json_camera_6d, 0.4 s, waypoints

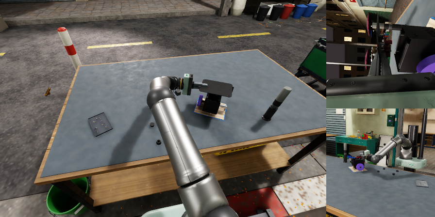R 232 -124 852, 99 11 -11, -2 80 60, 2. Base. Camera 686, 0 -70 -71
{"arm": {"position": [0.232, -0.124, 0.852], "rotation": [-0.150, 0.587, -0.795, -0.022, 0.802, 0.597], "gripper": 0.002}, "base": [0.000, 0.000, 0.000]}

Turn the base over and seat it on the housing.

{"arm": {"position": [0.233, -0.117, 0.860], "rotation": [-0.154, 0.707, -0.691, 0.013, 0.700, 0.714], "gripper": 0.000}, "base": [0.000, 0.000, 0.000]}
